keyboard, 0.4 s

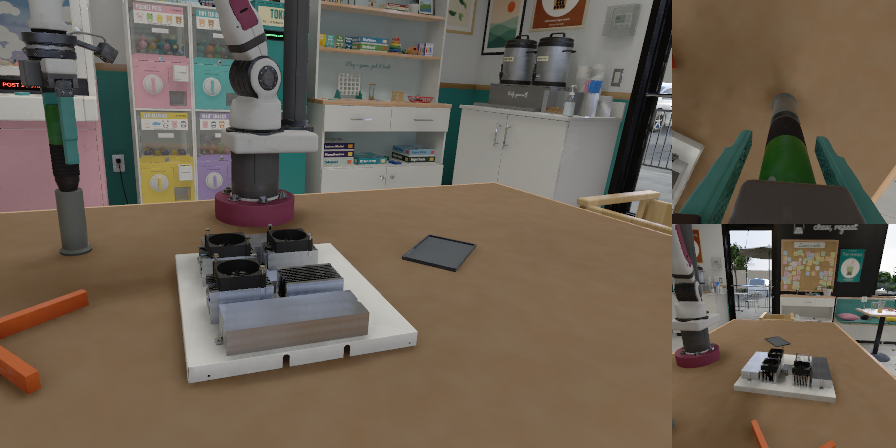R -416 134 721, 0 100 0, -70 0 71, 62. Camera 298, 2 30 95, 100 -5 0

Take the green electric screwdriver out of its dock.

> f12 s1
